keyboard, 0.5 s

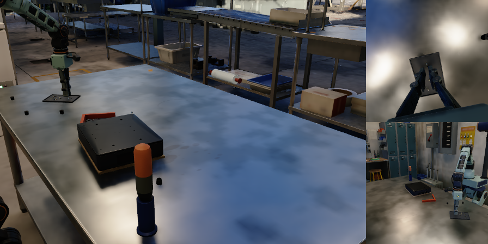R -554 494 1576, 0 100 -1, -9 -1 -100, 12. Base. Camera 532, 0 38 92, 100 1 0

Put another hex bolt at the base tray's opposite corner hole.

> a1 f9 s3 e1 x1
